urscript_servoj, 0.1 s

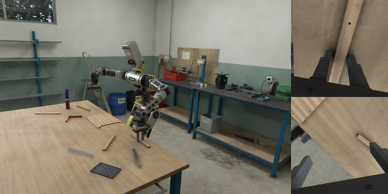R joints 99 62 -97 114 -85 89 -10, 399 -260 181, 0 0 -100, 88 -47 0, 110. L joints 82 78 -109 73 -83 63 83, 386 554 15, 0 0 -100, 100 -3 0, 31. Torso joints 375. Base. Camera 1198 1711 708, -57 -78 -25, -81 59 3
servoj([1.7300, 1.0760, -1.6888, 1.9889, -1.4910, 1.5615, -0.1765]) # right
rq_move(0) # right
servoj([1.4298, 1.3560, -1.9104, 1.2803, -1.4573, 1.1028, 1.4438]) # left
rq_move(183) # left
set_torso([0.375])
set_base([0.000, 0.000, 0.0000])

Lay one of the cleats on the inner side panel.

rq_move(202) # left
set_base([0.000, 0.000, -0.0003])
